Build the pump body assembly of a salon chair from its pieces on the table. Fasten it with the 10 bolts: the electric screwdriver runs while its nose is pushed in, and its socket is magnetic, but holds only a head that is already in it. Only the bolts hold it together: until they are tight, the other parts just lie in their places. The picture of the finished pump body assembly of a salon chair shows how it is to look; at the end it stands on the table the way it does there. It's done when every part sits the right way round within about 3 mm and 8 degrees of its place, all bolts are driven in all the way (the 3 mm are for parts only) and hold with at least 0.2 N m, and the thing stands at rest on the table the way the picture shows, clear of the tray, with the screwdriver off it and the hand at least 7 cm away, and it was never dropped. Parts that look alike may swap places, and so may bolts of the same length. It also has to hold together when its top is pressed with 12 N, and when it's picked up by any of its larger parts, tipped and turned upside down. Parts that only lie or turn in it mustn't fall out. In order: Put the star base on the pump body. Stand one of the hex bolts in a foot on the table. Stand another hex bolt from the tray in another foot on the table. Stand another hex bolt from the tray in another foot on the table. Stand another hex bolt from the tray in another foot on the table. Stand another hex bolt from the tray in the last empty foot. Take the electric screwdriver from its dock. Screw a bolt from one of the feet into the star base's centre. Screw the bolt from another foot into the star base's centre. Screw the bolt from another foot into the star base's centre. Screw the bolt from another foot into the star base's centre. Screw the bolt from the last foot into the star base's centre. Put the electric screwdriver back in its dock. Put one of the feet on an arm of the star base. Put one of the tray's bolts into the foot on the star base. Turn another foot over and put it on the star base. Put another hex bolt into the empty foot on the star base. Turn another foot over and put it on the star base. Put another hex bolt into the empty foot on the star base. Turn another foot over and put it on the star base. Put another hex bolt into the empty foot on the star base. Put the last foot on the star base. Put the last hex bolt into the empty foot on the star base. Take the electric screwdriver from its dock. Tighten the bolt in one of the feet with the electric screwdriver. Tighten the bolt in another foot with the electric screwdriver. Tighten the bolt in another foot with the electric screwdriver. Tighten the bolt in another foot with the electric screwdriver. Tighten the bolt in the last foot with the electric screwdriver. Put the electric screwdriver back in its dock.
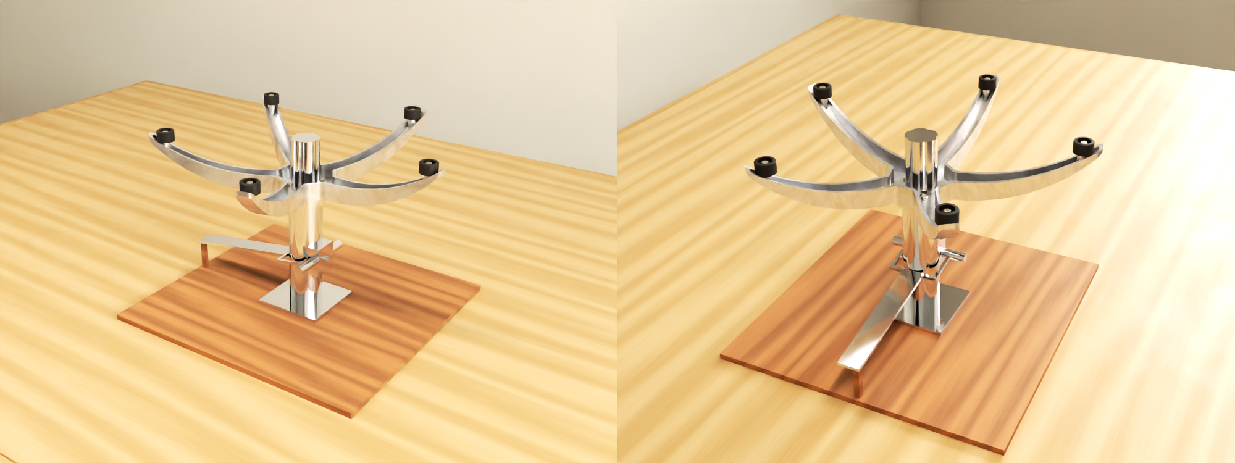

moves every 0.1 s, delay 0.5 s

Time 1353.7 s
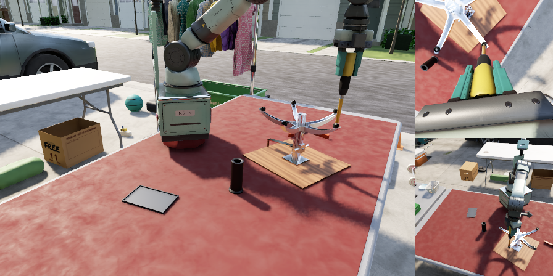C523 R607543483500600500600500502034e539478527

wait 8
R500500500
R500501500
R500502500
R499502500
R499502500
R500499500
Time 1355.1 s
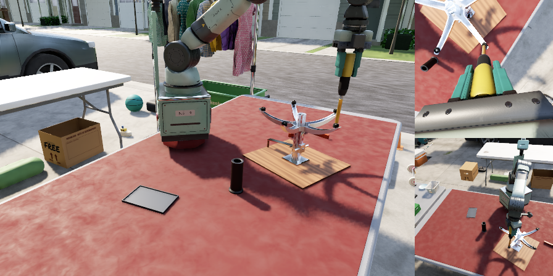C523 R607543483500600500600500502034e539478528

hold
hold
hold
hold
